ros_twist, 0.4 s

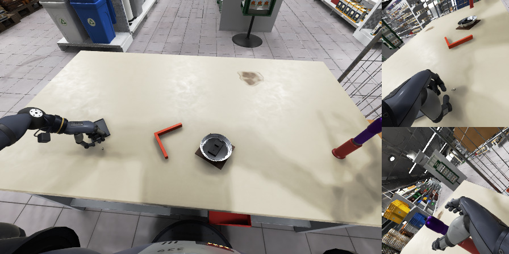R 459 -617 944, 50 87 0, 87 -50 1, 87, tips 15 -4 125, 21 98 125, 4 98 126, -12 99 121, -27 95 107. L 447 420 776, -17 -14 -97, -64 77 0, 2, tips 18 -34 107, 18 -60 108, 6 -43 74, -10 -40 66, -21 -39 60. Base. Camera 124 5 1358, 60 4 -80, 7 -100 0

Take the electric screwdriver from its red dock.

right_twist: {linear: {x: 0.008, y: 0.016, z: 0.001}, angular: {x: -0.01, y: 0.00, z: 0.00}}
right_gripper: {position: 0.087}
right_thumb: {thumb_x: 0.000, thumb_y: 0.000, thumb_z: 0.000}
right_index: {index_x: 0.000, index_y: 0.000, index_z: 0.000}
right_middle: {middle_x: 0.000, middle_y: 0.000, middle_z: 0.000}
right_ring: {ring_x: 0.000, ring_y: 0.000, ring_z: 0.000}
right_little: {little_x: 0.000, little_y: 0.000, little_z: 0.000}
left_twist: {linear: {x: 0.001, y: 0.000, z: 0.000}, angular: {x: 0.00, y: 0.00, z: 0.00}}
left_gripper: {position: 0.002}
left_thumb: {thumb_x: 0.000, thumb_y: 0.000, thumb_z: 0.000}
left_index: {index_x: 0.000, index_y: 0.000, index_z: 0.000}
left_middle: {middle_x: 0.000, middle_y: 0.000, middle_z: 0.000}
left_ring: {ring_x: 0.000, ring_y: 0.000, ring_z: 0.000}
left_little: {little_x: 0.000, little_y: 0.000, little_z: 0.000}
cmd_vel: {linear: {x: 0.000, y: 0.000}, angular: {z: 0.000}}
